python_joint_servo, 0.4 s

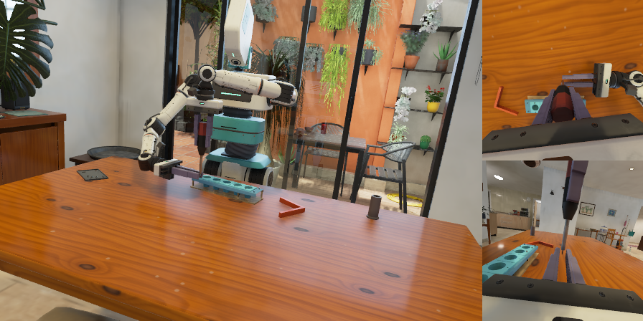R joints 40 23 -59 61 -31 55 -110, 521 42 104, 10 99 -1, 99 -10 0, 16. L joints 94 13 -83 72 -88 99 61, 522 52 233, -2 1 -100, 2 -100 -1, 34. Torso joints 358. Base. Camera 1725 634 500, -92 -32 -23, -35 93 10
right.servo_j([0.690, 0.407, -1.024, 1.062, -0.546, 0.960, -1.920])
right.gripper.move(0.016)
left.servo_j([1.639, 0.234, -1.447, 1.257, -1.543, 1.735, 1.056])
left.gripper.move(0.034)
torso.move(0.358)
base.move(0.000, 0.000, 0.000)

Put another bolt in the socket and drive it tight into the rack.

right.servo_j([0.688, 0.407, -1.024, 1.061, -0.547, 0.960, -1.921])
left.servo_j([1.646, 0.232, -1.443, 1.255, -1.539, 1.742, 1.056])
left.gripper.move(0.000)
